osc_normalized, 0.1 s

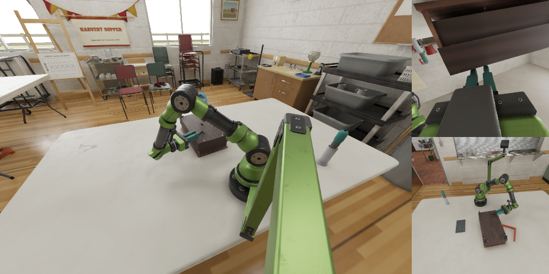R 318 -107 120, -42 -91 -2, 91 -42 0, 16. Camera 16 421 561, 33 -73 -60, -91 -41 0

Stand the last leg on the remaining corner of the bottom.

[-0.014, -0.026, -0.004, 0.000, 0.000, 0.000, 0.66]
